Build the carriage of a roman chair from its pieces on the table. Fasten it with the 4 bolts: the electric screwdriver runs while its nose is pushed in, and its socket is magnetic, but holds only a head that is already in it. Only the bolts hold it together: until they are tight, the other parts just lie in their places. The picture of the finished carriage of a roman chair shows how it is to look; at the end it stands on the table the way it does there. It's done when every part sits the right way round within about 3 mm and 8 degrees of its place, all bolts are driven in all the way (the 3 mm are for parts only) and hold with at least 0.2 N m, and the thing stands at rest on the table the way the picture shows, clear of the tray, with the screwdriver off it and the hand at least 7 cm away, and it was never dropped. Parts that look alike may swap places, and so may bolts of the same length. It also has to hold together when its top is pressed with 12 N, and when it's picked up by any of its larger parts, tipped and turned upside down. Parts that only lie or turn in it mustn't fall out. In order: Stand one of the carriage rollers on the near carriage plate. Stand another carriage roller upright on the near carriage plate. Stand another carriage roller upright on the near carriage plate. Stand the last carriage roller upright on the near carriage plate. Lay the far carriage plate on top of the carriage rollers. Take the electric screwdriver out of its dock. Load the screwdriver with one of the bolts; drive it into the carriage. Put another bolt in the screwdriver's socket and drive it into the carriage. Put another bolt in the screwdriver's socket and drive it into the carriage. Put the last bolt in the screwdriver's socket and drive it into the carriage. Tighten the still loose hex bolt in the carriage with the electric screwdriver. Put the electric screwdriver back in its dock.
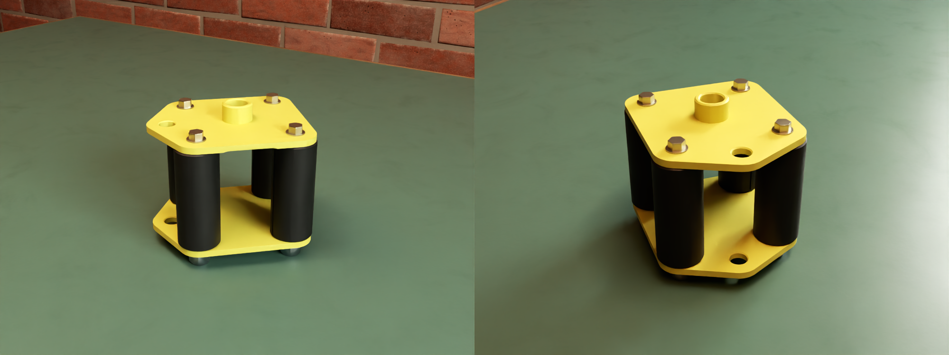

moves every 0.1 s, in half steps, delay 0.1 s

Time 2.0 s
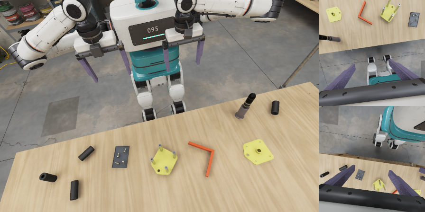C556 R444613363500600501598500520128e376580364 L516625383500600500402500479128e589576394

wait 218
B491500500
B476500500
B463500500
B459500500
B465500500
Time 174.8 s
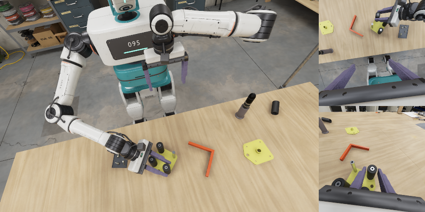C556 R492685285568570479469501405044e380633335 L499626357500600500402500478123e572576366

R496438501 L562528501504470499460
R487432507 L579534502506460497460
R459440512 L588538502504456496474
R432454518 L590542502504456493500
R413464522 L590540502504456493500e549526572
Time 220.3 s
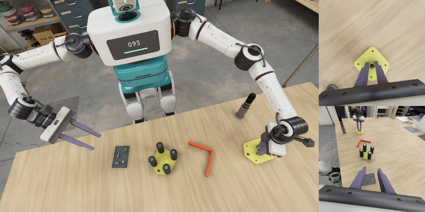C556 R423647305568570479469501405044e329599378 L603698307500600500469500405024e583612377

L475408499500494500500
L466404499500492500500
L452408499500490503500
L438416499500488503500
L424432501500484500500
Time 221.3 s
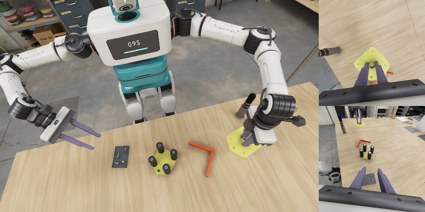C556 R423647305568570479469501405044e329599378 L569666307501600500497500400024e586600379

L397496502499478501500
L398496501500476500500
L395498501501476501500
L397500499501476501500
L398500501500476500500e463498458
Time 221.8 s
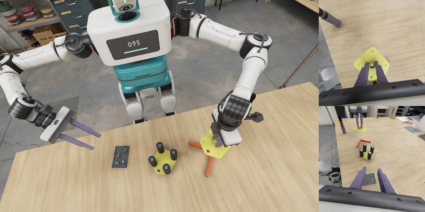C556 R423647305568570479469501405044e329599378 L543666307501600500517500401024e581601372

Re500500500 L400498499499478501500
L402498497499478501500
L405504499500478500500
L418510504500480500500
L435508502499484501500
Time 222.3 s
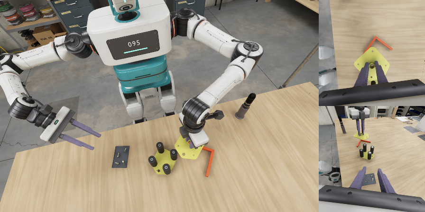C556 R423647305568570479469501405044e329599378 L516667307501600500538500407024e569601360

L459504501500490503500
L483500500
hold
hold
hold
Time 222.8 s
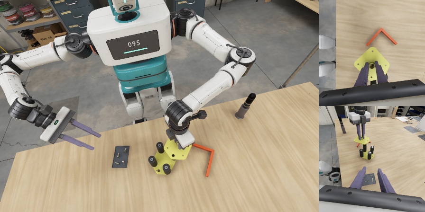C556 R423647305568570479469501405044e329599378 L506669308500600500545500411024e564602357

hold
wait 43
L487500495
L471508487
L457514478
L447514473
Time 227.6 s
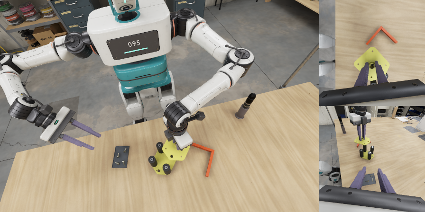C556 R423647305568570479469501405044e329599378 L502670306500600500545500411024e558603354

L443512472
L443514472
L455516479
L472516488
L487512493
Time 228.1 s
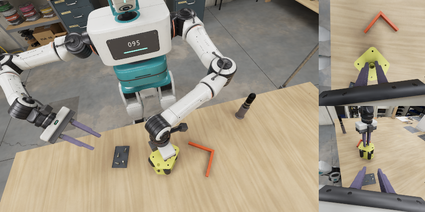C556 R422647305568570479469501405044e329599378 L488675299500600500545500411024e545606348

L497510497
L499506501
L500502503
L500500500
L500500500500500500515
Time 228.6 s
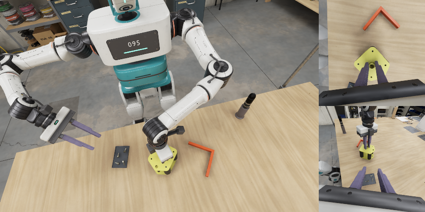C556 R423647305568570479469501405044e329599378 L488678299500600500545500411024e544607348

L499504501
hold
hold
hold
hold
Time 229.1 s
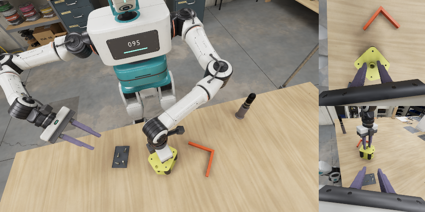C556 R423647305568570479469501405044e329599378 L487678299500600500545500411039e544607348

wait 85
L500492500
L500472500
L504448502500498500516
L513430507501494501500
L521418513501488501500
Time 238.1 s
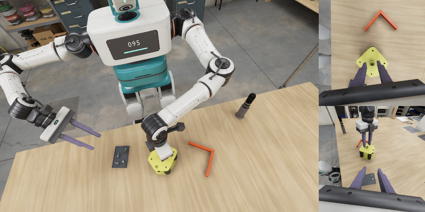C556 R423647305568570479469501405044e329599378 L488670299500600500546500411039e545604348

L532414519501480501500
L542416523503474503500
L549422528504470504500
L557432534506464506500
L569444540506458506500
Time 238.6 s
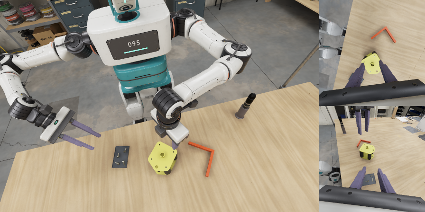C556 R423647305568570479469501405044e329599378 L500646306496600501568504427055e559593354

L577462543506454506500
L581480544507450507500
L583494546510448507500
L582498548511446506500
L584498550510446504500
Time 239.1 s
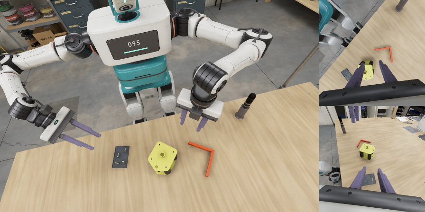C556 R423647305568570479469501405044e329599378 L523640318488599504594512467055e579593370

L584498550510448504500
L584500550513448505500
L583500546514448506500
L581498544514450506500
L581500544515450505500
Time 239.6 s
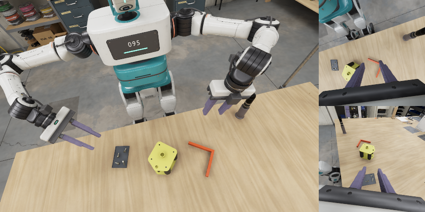C556 R423647305568570479469501405044e329599378 L546640331480598506597518518055e593595391

L583502546516448502500
L584502547516448502500
L585500548517450503500
L585500548517450503500
L585502546517450503500
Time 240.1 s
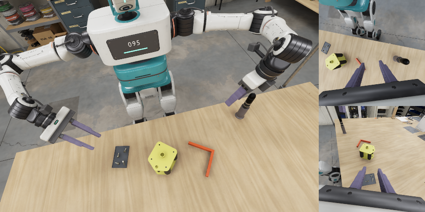C556 R423647305568570479469501405044e329599378 L569640344473596509575515564055e599596409

L588506546518450502500
L585512546520452503500
L580520545518454502500
L569524540517460500500
L552522531514468500500
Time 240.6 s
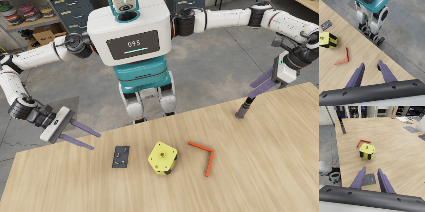C556 R423647305568570479469501405044e329599378 L592644356465593511540504592055e600597420

L532516519510480499500
L514508509504492499500
hold
hold
hold
hold
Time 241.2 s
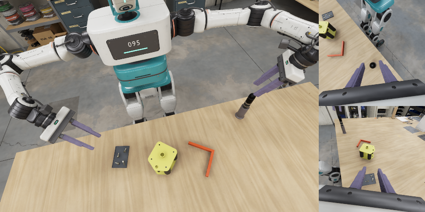C556 R423647305568570479469501405044e329599378 L596646359464593512531499595055e600597422

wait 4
L500502500
L499520501
L497542503
L499558501
L499566499
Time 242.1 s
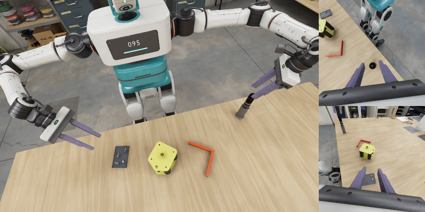C556 R423647305568570479469501405044e329599378 L596654359464593512531499595055e600598423

L500568497
L501568499
L501562499
L503554500
L501532501
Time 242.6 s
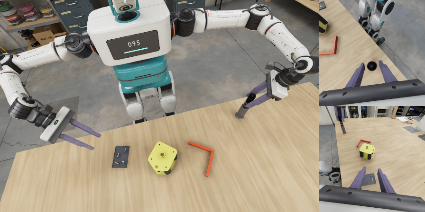C556 R423647305568570479469501405044e329599378 L596671358464593513531499595055e600601422

hold
L500500500
L501500499500500500460
L500500500500500500460
L500500500500500500460
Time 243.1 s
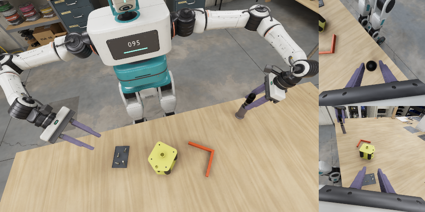C556 R423647305568570479469501405044e329599378 L596673358464593512531499595044e600601422

L500498500500500500460
L501500499499500499490
L500500500499500499490
L501500499500500500490
hold
